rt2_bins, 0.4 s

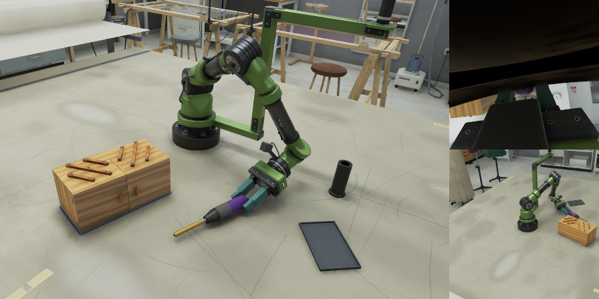R 238 316 781, 85 -31 -43, 35 94 0, 37. Camera 879 607 1348, -75 -42 -51, -52 85 6

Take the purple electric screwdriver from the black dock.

0 129 127 138 128 128 128 160
